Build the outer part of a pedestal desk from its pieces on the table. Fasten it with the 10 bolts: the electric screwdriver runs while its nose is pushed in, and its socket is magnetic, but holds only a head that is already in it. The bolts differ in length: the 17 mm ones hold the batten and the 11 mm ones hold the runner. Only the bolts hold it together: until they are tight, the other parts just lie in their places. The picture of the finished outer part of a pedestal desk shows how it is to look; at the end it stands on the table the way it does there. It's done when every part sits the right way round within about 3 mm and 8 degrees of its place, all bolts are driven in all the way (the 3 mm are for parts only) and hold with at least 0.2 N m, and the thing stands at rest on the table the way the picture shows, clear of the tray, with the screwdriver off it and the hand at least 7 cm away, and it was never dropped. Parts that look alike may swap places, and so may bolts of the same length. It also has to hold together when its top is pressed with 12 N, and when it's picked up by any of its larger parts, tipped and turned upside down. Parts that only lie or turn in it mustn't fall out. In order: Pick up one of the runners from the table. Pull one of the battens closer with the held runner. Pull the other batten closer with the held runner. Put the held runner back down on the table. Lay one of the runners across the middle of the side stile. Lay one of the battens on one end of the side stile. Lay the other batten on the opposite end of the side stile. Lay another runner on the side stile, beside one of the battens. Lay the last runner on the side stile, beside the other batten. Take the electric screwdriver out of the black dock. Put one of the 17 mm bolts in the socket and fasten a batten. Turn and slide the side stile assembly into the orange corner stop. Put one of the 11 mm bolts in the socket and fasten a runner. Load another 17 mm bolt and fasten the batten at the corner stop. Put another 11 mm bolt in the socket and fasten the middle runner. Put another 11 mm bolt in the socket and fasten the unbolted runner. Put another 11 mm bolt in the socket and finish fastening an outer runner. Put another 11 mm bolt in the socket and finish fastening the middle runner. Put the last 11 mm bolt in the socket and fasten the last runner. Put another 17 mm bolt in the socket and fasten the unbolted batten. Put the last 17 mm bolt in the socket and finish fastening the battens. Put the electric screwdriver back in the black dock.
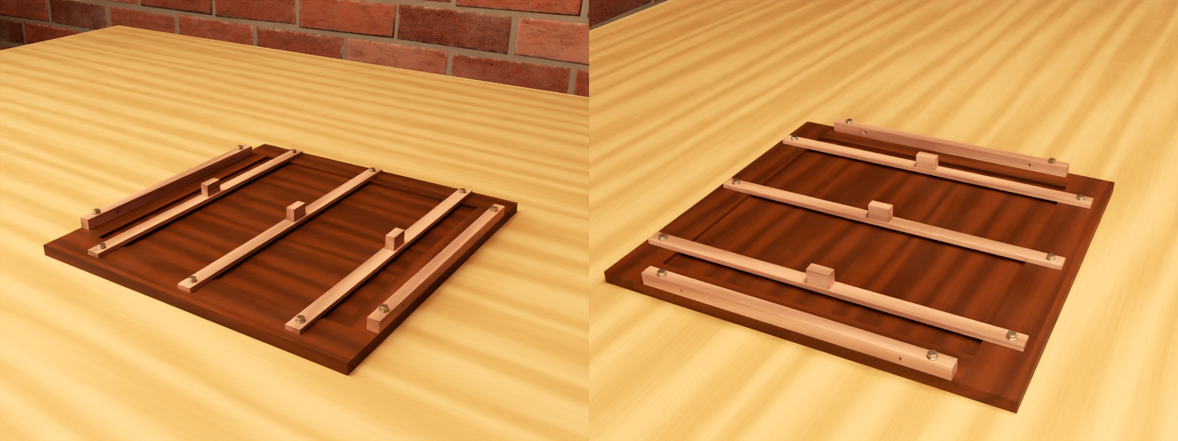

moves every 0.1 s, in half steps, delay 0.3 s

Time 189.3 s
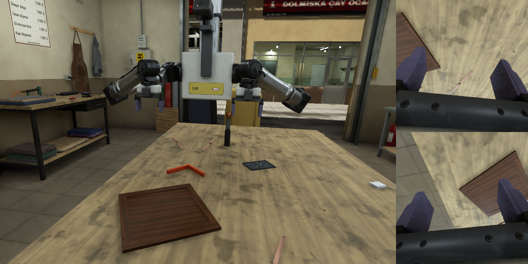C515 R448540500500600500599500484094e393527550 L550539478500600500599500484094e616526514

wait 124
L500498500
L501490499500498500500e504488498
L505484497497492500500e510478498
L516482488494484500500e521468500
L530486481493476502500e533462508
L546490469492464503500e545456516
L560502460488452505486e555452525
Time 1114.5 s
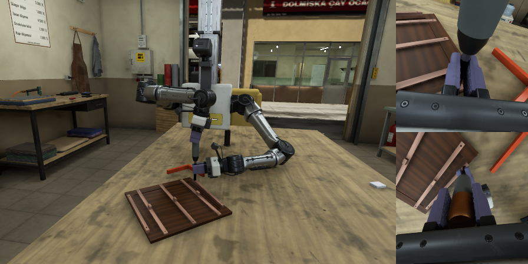C515 R498567477480598506525499597030e441522521 L496598477401514499499499600009e609594524

R503500500499594499500
R503500500499594499500
R503500500497594500500e486498504
R503500500499592501500 Le500496500
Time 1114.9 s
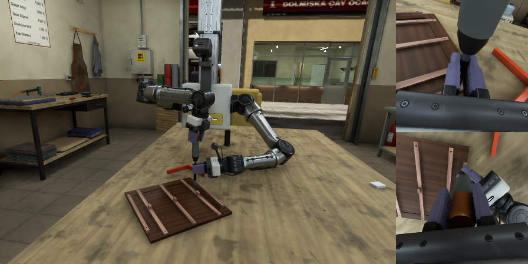C515 R498567478487598516577500564030e441522521 L496598477401515499499499600009e609594523

R503500497500592500500
R503500497499592499500
R503500497497594500500
R503500500497594500500e472486510
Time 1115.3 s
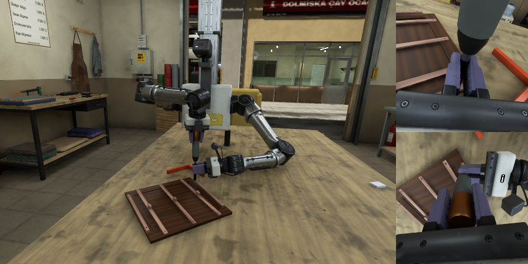C515 R499567478499598521600500502030e438522522 L496598477401515499499499600009e610593523

R501502499499586501500
R500502497500572500500
R500500497500556500500
R501500499499540501500
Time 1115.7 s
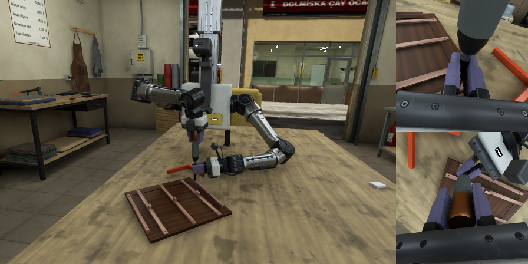C515 R500567478512598517580500440030e432520524 L496598477401515499499499600009e610593523

R501500499499526501500e496488504
hold
hold
hold
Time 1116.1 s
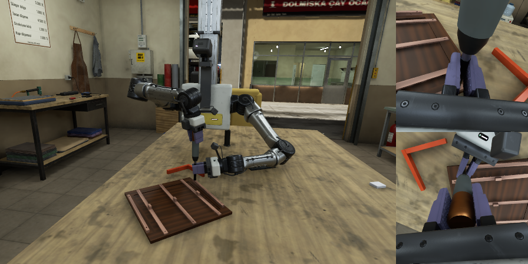C515 R500567477517598511553501415030e430518525 L496598477401514499499499600009e610594523

hold
hold
hold
hold
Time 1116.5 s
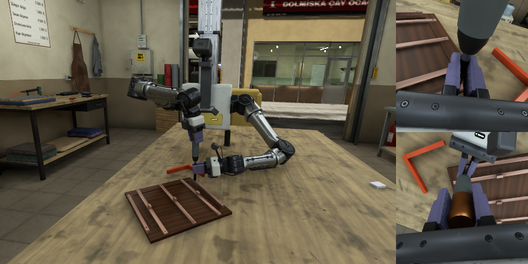C515 R500567477517598511550501414030e430518525 L496598477401514499499499600009e610593523

hold
L500500500497500500515
hold
hold
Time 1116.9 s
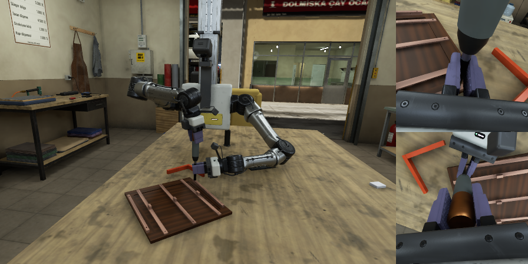C515 R500567477517598511550501414030e430518525 L496598477401514499499499600009e610593523

hold
hold
hold
hold
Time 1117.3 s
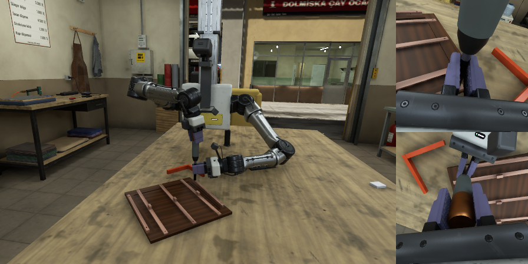C515 R500567477518598511550501414030e430518525 L496598477401515499499500600019e610594523

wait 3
L503500500
L508500499
L518498500
L528496501
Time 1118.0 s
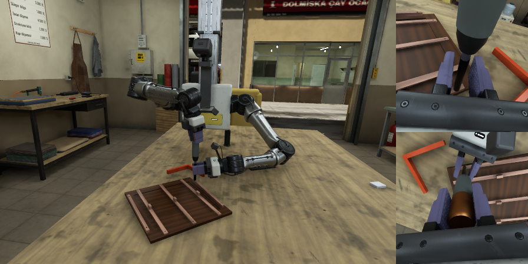C515 R500567477517598511551501414030e430518525 L496598477401514499499500600024e610594523

L537494501
L540494500
L535494499
L524496500
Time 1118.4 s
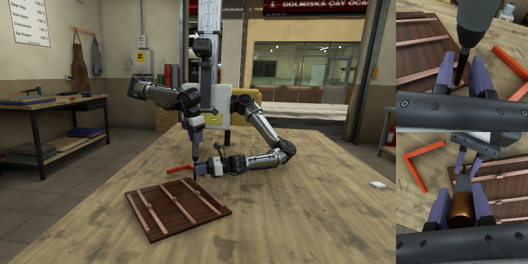C515 R500567477517598511551501414030e430518525 L501598477401514499499500600024e614593525

L513498498
hold
hold
hold
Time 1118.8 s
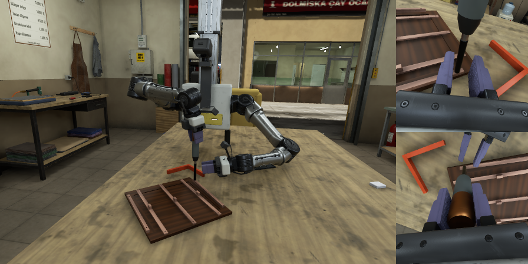C515 R500567477517598511551501414030e430518525 L507597477401515499499500600024e618593527

hold
hold
hold
hold
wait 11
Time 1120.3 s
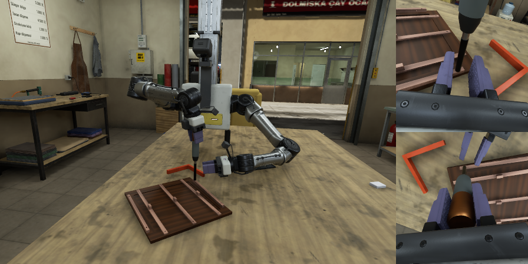C515 R500567477517598511551501414030e430518525 L507597477401514499499500600024e618593527

hold
hold
hold
R500500500500494500500
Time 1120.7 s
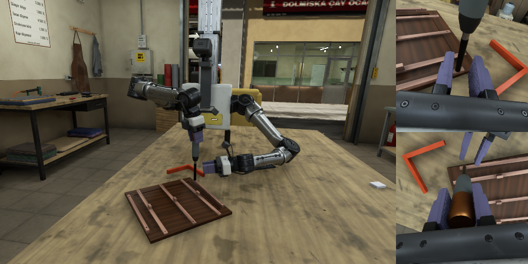C515 R500567477517598511551501414030e430518525 L507597477401514499499500600024e618593527

R497500500500482500500
R499500501499468501500
R499500501499454501500
R499500501499438501500
R497500500500422500500e522508490
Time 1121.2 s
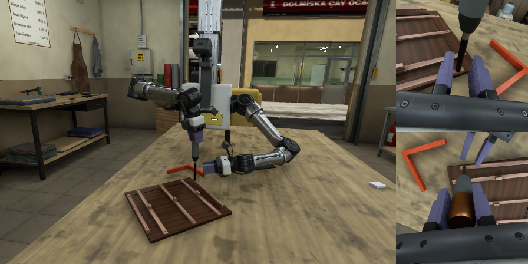C515 R500567477516598513561501420030e431519525 L507597477401514499499500600024e618593527

R497500500500410500500
R497500500499406499500
R496500499499406499500e524508494
R496500499499406499500
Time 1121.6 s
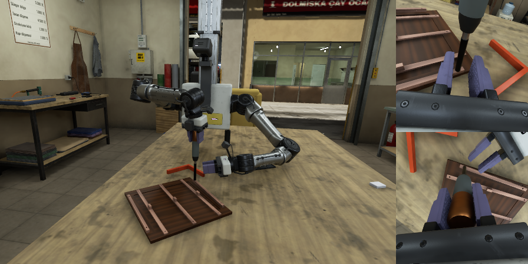C515 R500567478507598520592501462030e435521523 L507597477401514499499500600024e617592528

R497500497497406500500
R497500497497406500500e515498498
R497500497499406499500
R497500497499406499500
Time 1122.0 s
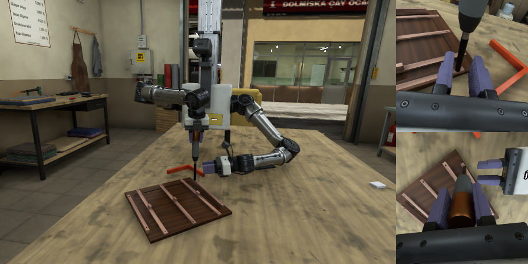C515 R499567478494598520596500528030e439523521 L507597477401514499499500600024e618593527

R498500496499406499500e501496499
R500500494499406499500
R500500494499406499500
R500500494499406499500e489498504
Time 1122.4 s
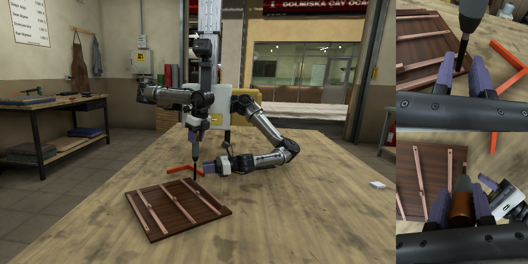C515 R498567478483598512558500582030e441523521 L507597477401514499499500600024e618593527

R500500494499408499500
R501500496499408499500
R501500496499414499500e479498506
R503500497499426499500
